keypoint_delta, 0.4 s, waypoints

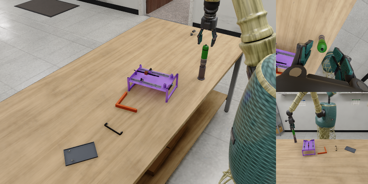R 383 682 1367, 1 100 0, 89 -1 -46, 64. Base. Camera 946, -2 61 79, 100 3 0

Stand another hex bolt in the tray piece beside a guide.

R472463490500500491497500506 B500500500
